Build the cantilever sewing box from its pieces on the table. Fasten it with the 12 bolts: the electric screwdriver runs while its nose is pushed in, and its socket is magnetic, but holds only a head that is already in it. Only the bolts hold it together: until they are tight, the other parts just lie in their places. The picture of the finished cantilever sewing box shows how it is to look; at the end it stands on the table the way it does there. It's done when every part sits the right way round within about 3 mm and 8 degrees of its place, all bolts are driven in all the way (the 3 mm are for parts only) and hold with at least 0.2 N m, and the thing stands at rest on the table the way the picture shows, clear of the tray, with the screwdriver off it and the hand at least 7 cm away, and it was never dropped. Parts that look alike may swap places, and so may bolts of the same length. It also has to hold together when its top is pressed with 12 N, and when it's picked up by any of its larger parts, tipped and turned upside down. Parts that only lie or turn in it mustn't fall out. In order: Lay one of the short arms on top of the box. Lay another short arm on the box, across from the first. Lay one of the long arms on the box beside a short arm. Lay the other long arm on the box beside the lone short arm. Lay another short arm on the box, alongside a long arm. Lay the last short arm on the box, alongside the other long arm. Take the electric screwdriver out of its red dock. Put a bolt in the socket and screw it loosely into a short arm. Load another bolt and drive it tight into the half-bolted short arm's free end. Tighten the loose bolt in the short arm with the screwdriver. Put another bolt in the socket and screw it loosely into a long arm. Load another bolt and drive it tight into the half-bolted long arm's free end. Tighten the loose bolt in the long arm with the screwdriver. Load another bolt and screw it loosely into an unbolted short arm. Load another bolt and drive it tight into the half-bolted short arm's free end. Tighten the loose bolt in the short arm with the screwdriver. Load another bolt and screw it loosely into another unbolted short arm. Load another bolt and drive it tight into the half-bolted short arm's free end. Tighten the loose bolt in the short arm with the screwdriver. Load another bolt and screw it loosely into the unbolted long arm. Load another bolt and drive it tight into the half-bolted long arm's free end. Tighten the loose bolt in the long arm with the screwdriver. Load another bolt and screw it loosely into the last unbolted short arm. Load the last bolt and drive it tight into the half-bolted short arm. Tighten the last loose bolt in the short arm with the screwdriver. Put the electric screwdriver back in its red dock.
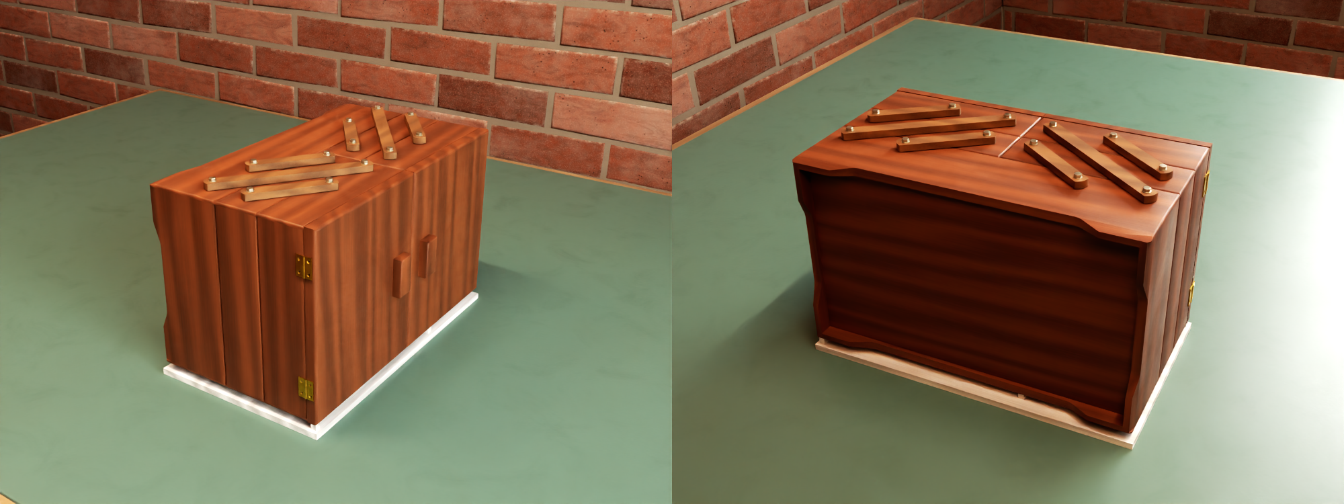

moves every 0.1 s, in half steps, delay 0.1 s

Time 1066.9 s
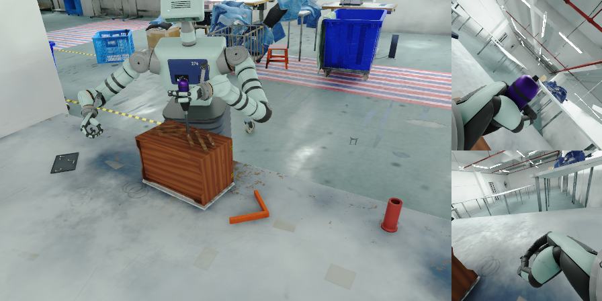C530 R369653553572557460445511417000t516535590i516545591m506538553e331652657 L449598515401496484485497599000t511463596i517473598m505463569e530647586

R522482499494494494500 Lt514486495
R524482499494494494500
R522482499496494494500
R522482499496494494500
R522482499494494494500
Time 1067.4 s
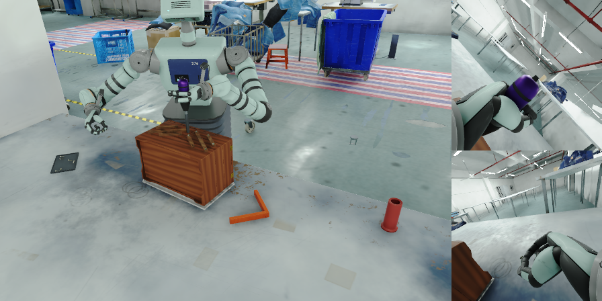C530 R375649552577551462451510413000t516535590i516545591m506538553e332653655 L449598515401496484485497599000t511463596i517473598m505463569e530647586

R522480497494496492500
R522480497496496492500 L498492504502500500500
R524480497496494494500 L488486507504500504500
R524482497494494494500 L472478510508500508500
R522482497494494494500 L453468513513500513500
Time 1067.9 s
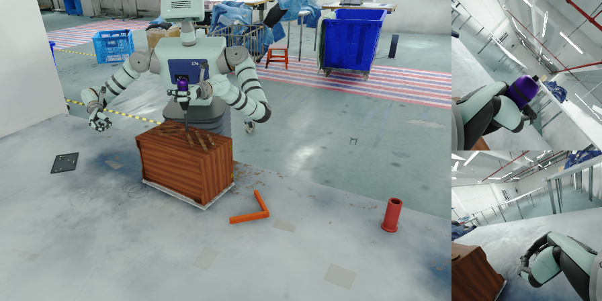C530 R381644551582545464456508411000t516535590i516545591m506538553e334654652 L447597515401494484485494599000t511463596i517473598m505463569e527647585

R520482499494494494500 L437462517517498517500
R522482499494494494500 L427460520521498519500
R524480497496494494500 L423462522521498521500
R524480497496494492500 L421466524523498523500e412492499
R522480499494494492500 L421474524523498523500e426486498
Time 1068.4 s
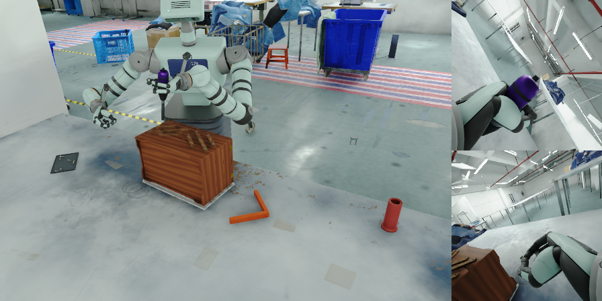C530 R387640549586538466461506408000t516535590i516545591m506538553e336655648 L428588520404479481487473596000t511463596i517473598m505463569e503646583

R524480497494494494500 L419484524521496521500
R526480495494492494500 L423494522521498519500e419498520
R524482497494492494500 L433506520519498517500e435500524
R524482497496494494500 L447516517515498515500e459504520
R524482497496494494500 L467522512509498510500e483508513
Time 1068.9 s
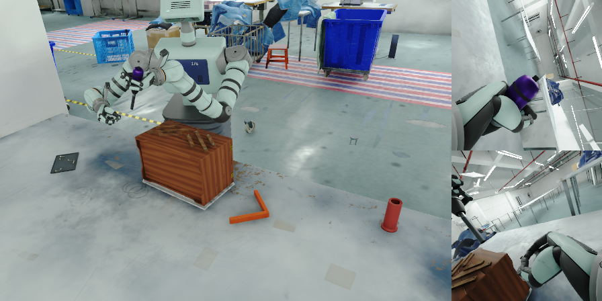C530 R393636548590531470468503405000t516535590i516545591m506538553e338657644 L407587525410466474493453588000t511463596i517473597m505463569e485646588

R522484497496496494500 L482522507504500504500e498506504
R518486497496498496500 L492514504
R510490499496498498500 L498506504
hold
R502496504
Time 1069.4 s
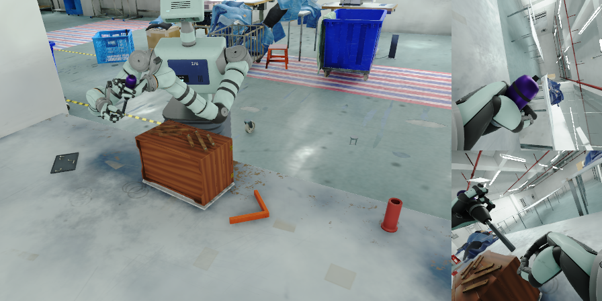C530 R397633547592527472471501404000t516535590i516545591m506538553e340658642 L402592526411463473494451587000t511463596i517473597m505463569e484648589

hold
Li504518486
hold
hold
Li504519485
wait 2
L502496502502500500500i504519484
hold
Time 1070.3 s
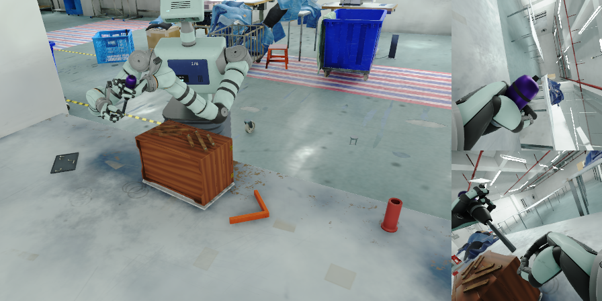C530 R397633547592526472471501404000t516535590i516545591m506538553e340658642 L402592526411463473494450586000t511463596i517473598m505463569e484648589

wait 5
Li504518485
hold
hold
Lt514485494
Rt500511493
hold
Li504518486
hold
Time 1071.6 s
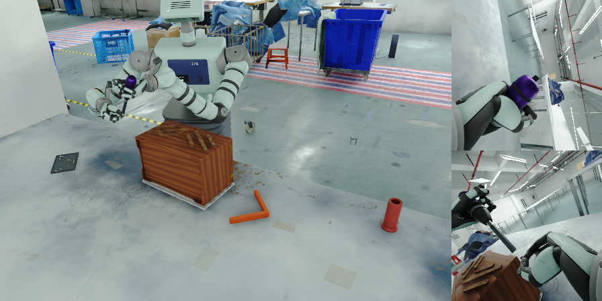C530 R397633547592526472471501404000t516535590i516545591m506538553e340658642 L402592525411463473494450586000t511463596i517473598m505463569e484648589

hold
Li504519485
hold
hold
Li504519484
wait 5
Li504518485
hold
hold
hold
L502498504
L500500504i504518486
L498504504
L496506504
L496504504i504519485
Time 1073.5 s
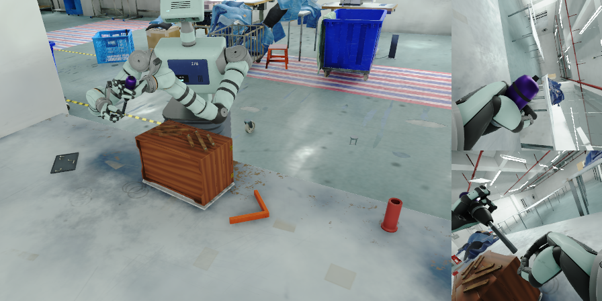C530 R397633547592526472471501404000t516535590i516545591m506538553e340658642 L402594526411463472494450586000t511463596i517473598m505463569e484649590

hold
L502498502i504519484
hold
hold
L502494504
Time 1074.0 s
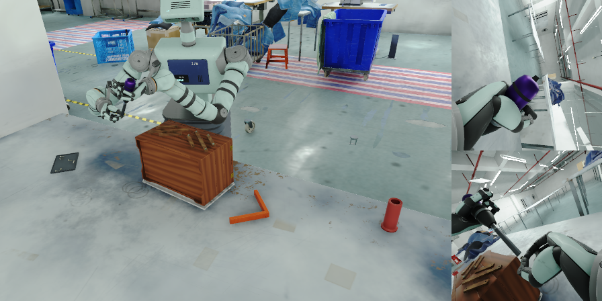C530 R397633547592526472471501404000t516535590i516545591m506538553e340658642 L401595526411463473494450586000t511463596i517473597m505463569e483649590

hold
Li504518485
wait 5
Li504518486
hold
hold
Li504519485
hold
Li504519484
Lt514486495
hold
hold
hold
Li504518485
Lt514485494
hold
hold
L502496502
hold
L502498502i504518486
L502500502
L500502502
L500500504i504519485
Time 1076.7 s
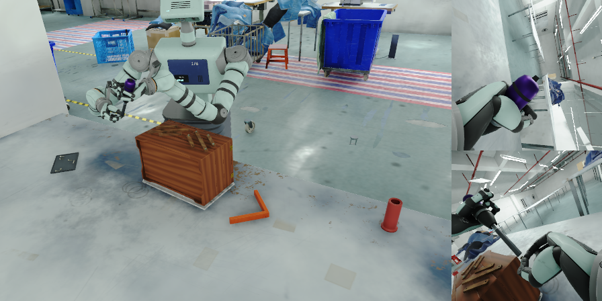C530 R397633547592526472471501404000t516535590i516545591m506538553e340658642 L401595526411463473494450586000t511463596i517473598m505463569e483649590

L502498504
L502498504
L502496504i504519484e506496494
L502494508e510494491
L503492512
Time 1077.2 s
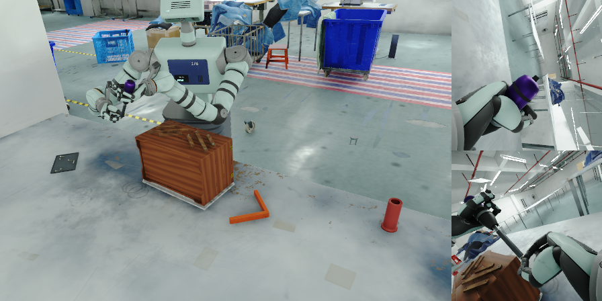C530 R397633547592526472471501404000t515535590i516546591m506538553e340658642 L401596526411464473494450586000t511463596i517473598m505463569e484649590

L501492514
L501494512e502498498
Li504518485
L502494504
hold
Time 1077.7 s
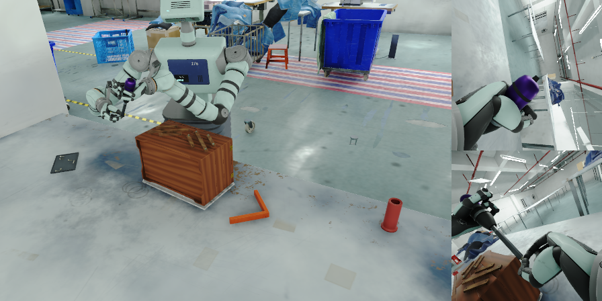C530 R397633547592526472471501404000t515535590i516546591m506538553e340658642 L400595528411463473494451587000t511463596i517473597m505463569e485649590

hold
hold
Li504518486
hold
hold
Li504519484
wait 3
Li504518485
L503494510498498498500
L501488524486492497500e498506506
L500484536476488495500e502510506
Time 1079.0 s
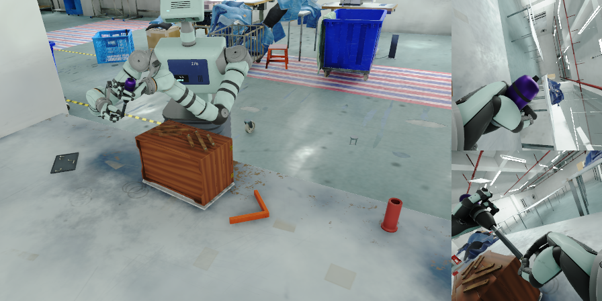C530 R397633547592526472471501404000t515535590i516546591m506538553e340658642 L401595529411463473492454588000t511463596i517473597m505463569e485650591

L498484540472488494500
L498486532476490495500
L499490518i504518486
hold
Rt503510493 L502496502500500500500
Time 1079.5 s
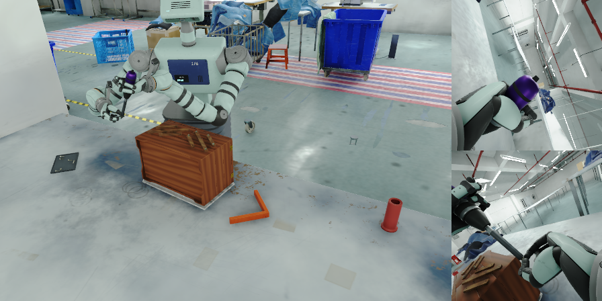C530 R397633547592526472471501404000t514535590i516546591m506538553e340658642 L400592536412461473483472594000t511463596i517473598m505463569e484652592

Li504519485
Li504519484
L502496506498506502500
L501494512488528505500e539498484
L501492518480548509500
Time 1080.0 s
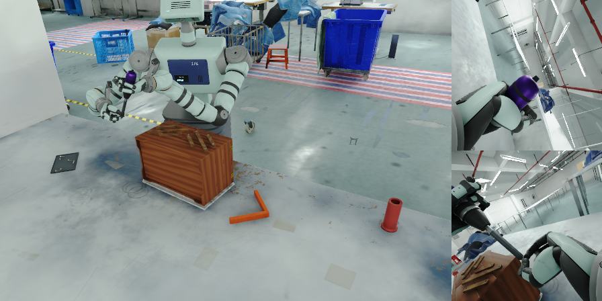C530 R397633547592526472471501404000t514535589i516546591m506538553e340658642 L399592537411460478488474596000t511463596i517473597m505463569e488652591

L507494520477554511500i504518485
L509496520477556511500
L511496517477556511500
Rt502511493i502491495 L513494513479548511500
L510494507488528507500
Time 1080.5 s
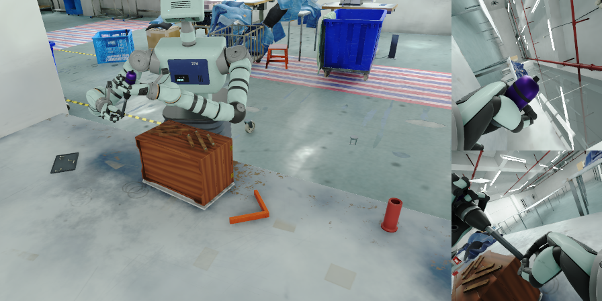C530 R397633547592526472471501404000t515535590i516546591m506538553e340658642 L400591543418452531538496593000t511463596i517473597m505463568e507639578

Li504518486
L504494504
hold
Li504519484
hold
L502496506496506500500e506480492
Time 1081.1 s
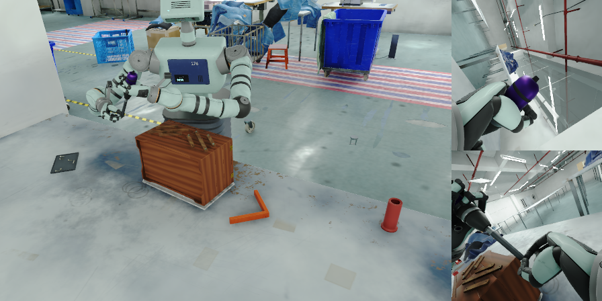C530 R397633547592526472471501404000t515535590i516545591m506538553e340658642 L401591543422451539545500589000t511463596i517473598m505463568e508637578

L505498512486526505500
L511500515478544509500i504518485
L515500513476552509500
L517498513474556509500
L517498513472556510500
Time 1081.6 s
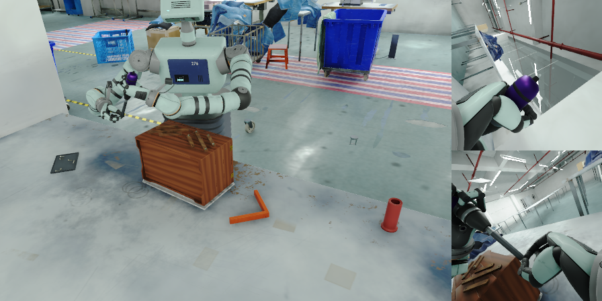C530 R397633547592526472471501404000t515535590i516546591m506538553e340658642 L403592547444454569571516569000t511463596i517473597m505463568e504621572

L515498513476550509500
L511496509486530505500
Li504518486
L506494506496504502500
hold
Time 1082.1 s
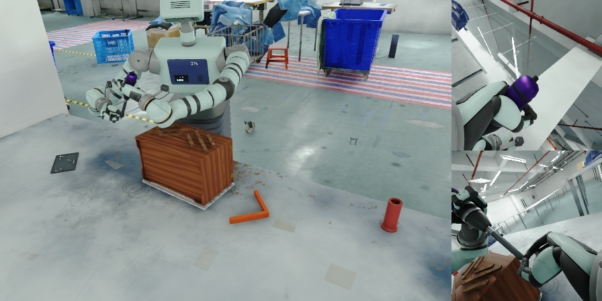C530 R397633547592526472471501404000t515535590i516546591m506538553e340658642 L406592549469461587586528543000t511463596i517473598m505463568e491615574

L502494506498500500500i504519484
hold
hold
hold
L504496506i504518485
Rt501509494i501493496 L502498506
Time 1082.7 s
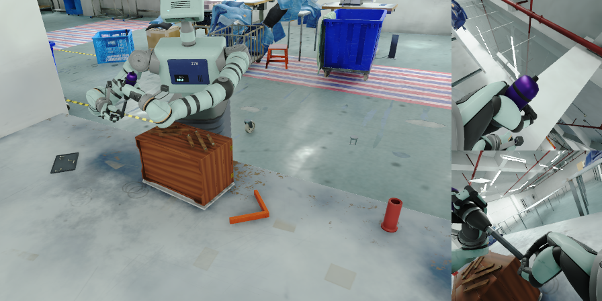C530 R397633547592527472471501404000t515535590i516546591m506538553e340658642 L406592549469462587586528543000t511463596i517473597m505463568e491615574

Rt501503498i501497499
Rt500499500i500501500
hold
Rt500498500i500502500
Rt500497500i499503500
Rt500494500i499505500m500500501
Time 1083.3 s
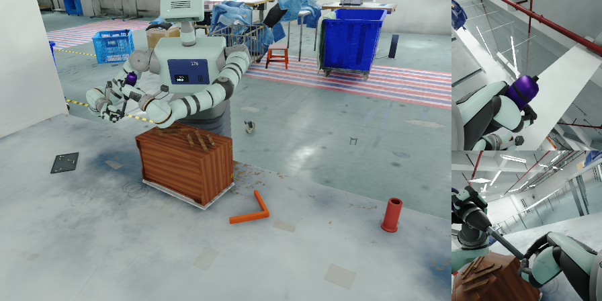C530 R397633547592526472471501404000t515533590i516547591m506538553e340658642 L406592549469462587586528543000t511463596i517474597m505463568e491615574

Rt500494500i499506500m500499505 Li504518486
Rm500498506
Rt500498501i500501501m500499506 L504496504498500500500
Rt500499501m499500505 Li504519484
hold
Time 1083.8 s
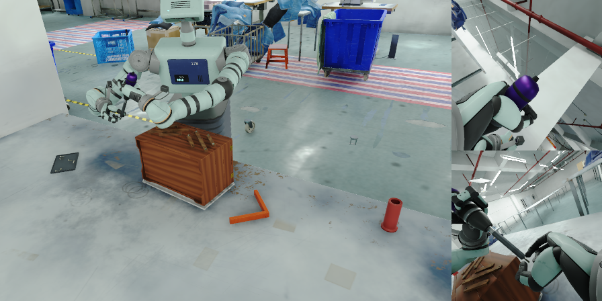C530 R397633547592526472471501404004t515527590i515552592m506536560e340658642 L406593549469462587586528543000t511463596i517473598m505463568e490615574

hold
hold
Rm500500501 Li504518485
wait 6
Li504518486
hold
hold
Li504519484
hold
hold
hold
Li504518485
hold
L504492506
R496494504 L506488504
R492490504500500502500e498496496 L510482501498498500500
